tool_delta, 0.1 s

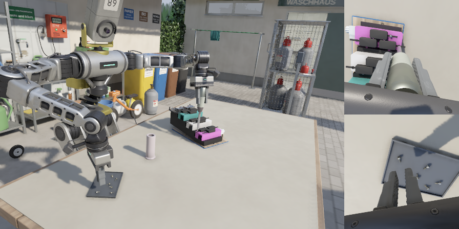R -208 475 674, 5 100 4, -53 -1 85, 13. L 166 298 1110, 9 98 -15, -86 -1 -52, 34. Base. Camera 526, 2 32 95, 100 -7 0

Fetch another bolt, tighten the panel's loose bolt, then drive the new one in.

R501500504500501501500 L500500499500500500490 B500500500
